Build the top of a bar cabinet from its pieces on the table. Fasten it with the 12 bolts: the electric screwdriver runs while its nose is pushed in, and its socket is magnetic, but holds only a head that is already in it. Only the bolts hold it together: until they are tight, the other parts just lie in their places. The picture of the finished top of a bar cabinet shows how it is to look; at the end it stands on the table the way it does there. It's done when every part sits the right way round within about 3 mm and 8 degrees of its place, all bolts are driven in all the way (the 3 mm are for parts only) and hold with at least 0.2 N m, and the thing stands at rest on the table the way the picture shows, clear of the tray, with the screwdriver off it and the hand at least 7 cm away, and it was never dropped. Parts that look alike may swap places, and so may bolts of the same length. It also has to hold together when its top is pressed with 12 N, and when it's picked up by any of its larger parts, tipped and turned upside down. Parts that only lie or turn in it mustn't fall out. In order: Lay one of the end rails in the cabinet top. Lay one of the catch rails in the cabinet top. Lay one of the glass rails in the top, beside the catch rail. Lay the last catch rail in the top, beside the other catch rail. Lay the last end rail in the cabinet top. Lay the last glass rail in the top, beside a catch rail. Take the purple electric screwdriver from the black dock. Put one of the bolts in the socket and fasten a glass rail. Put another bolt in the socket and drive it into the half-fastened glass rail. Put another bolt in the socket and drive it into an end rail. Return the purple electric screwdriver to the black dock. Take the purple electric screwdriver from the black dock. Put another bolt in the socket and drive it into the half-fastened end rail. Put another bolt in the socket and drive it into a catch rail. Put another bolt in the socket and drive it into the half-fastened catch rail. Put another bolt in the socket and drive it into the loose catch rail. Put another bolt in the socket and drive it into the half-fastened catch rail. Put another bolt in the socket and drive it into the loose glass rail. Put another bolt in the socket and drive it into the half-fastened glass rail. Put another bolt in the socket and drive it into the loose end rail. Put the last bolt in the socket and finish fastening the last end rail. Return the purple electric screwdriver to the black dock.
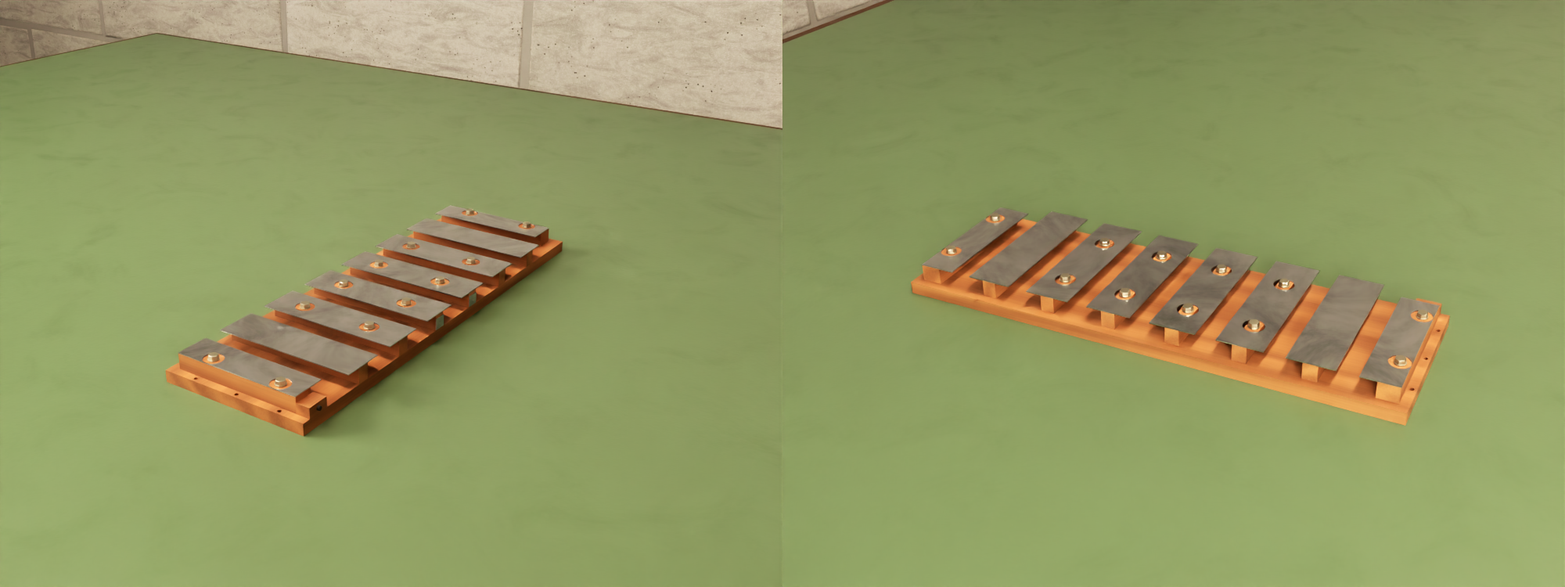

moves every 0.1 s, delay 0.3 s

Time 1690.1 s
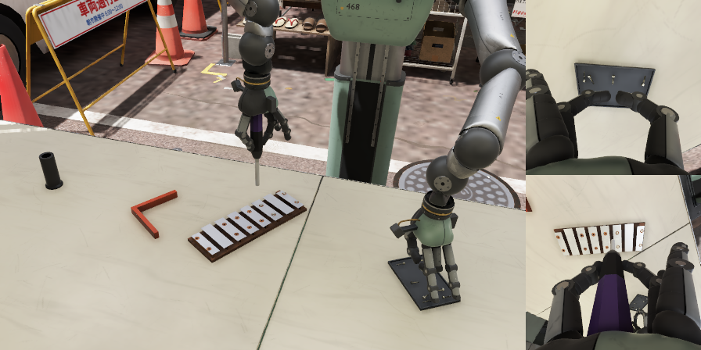C533 R496648506501600500575499566022t500478644i523587642m500518645r477578645e456546562 L584688445495600498473500596006t500513629i523401632m500489630r477398630e630601504

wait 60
L501503502
L501507502500500501500
L502513502
L503518502
L503520502
L502517501
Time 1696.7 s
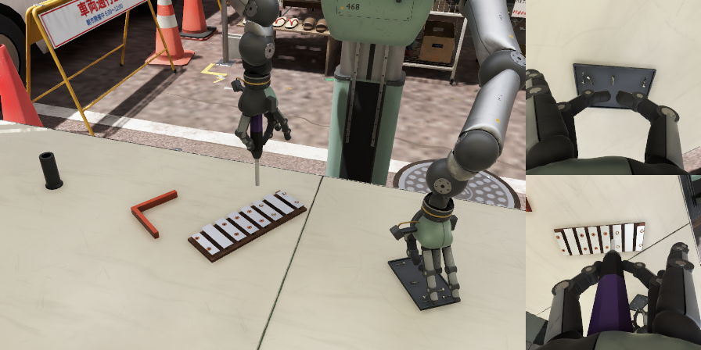C533 R496648506501600500575499566022t500478644i523587642m500518645r477578645e456546562 L584691444494600498473500596006t500513629i523401632m500489630r477398630e629602504

L502512501
L501506502
L502504503
L502504502
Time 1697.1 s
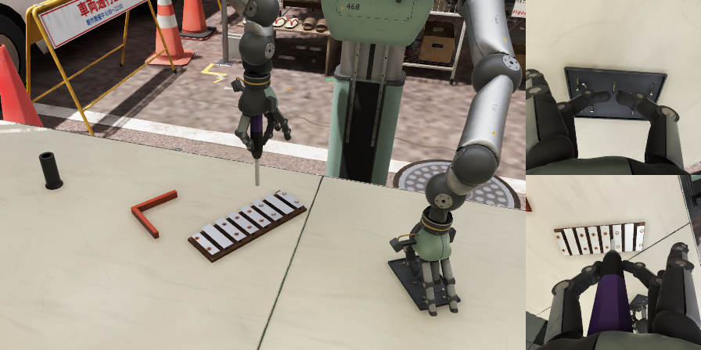C533 R496648506501600500575499566022t500478644i523587642m500518645r477578645e456546562 L585699444494600499473499596006t500513629i523401632m500489630r477398630e625604505

L501503501
Rt500523490 L500501502
hold
Lm500500501
